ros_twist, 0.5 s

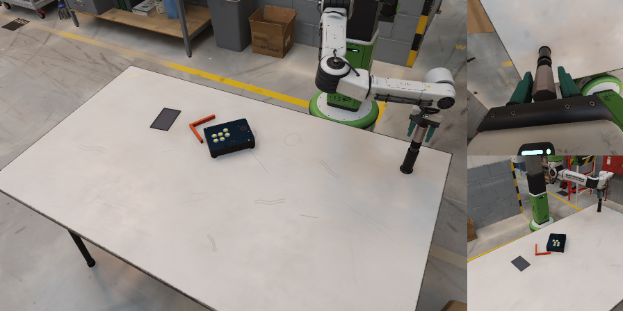R 554 404 948, 0 0 -100, -11 -99 0, 50. Base. Camera 1655 349 1897, -57 -39 -73, -48 87 -9

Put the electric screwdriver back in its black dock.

twist: {linear: {x: 0.003, y: 0.001, z: 0.041}, angular: {x: 0.00, y: 0.00, z: 0.00}}
gripper: {position: 0.050}
cmd_vel: {linear: {x: 0.000, y: 0.000}, angular: {z: 0.000}}
